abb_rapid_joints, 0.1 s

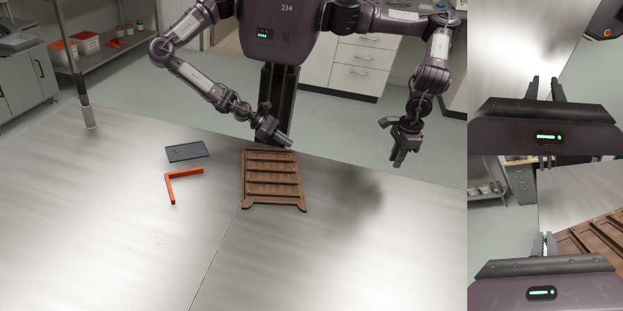R joints 58 32 -119 108 10 -2 -132, 291 136 799, 5 91 -40, 100 -5 0, 6. L joints 85 98 -100 108 -75 -4 -153, 327 492 849, 1 0 -100, -95 -31 -1, 24. Torso joints 708. Base. Camera 1314 248 1490, -76 -24 -60, -33 94 4
T_ROB_R: MoveAbsJ [58.3,31.7,-119.0,108.3,10.3,-2.5,-132.3], vmax, fine, tool0;
T_ROB_R: g_MoveTo 6.0;
T_ROB_L: MoveAbsJ [85.3,97.7,-100.4,107.5,-74.8,-4.3,-153.1], vmax, fine, tool0;
T_ROB_L: g_MoveTo 24.2;
Set_torso [708.1];
Set_base [0.0,0.0,0.0];

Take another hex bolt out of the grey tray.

T_ROB_R: MoveAbsJ [58.2,31.6,-119.0,108.3,10.2,-2.5,-132.3], vmax, fine, tool0;
T_ROB_R: g_MoveTo 21.1;
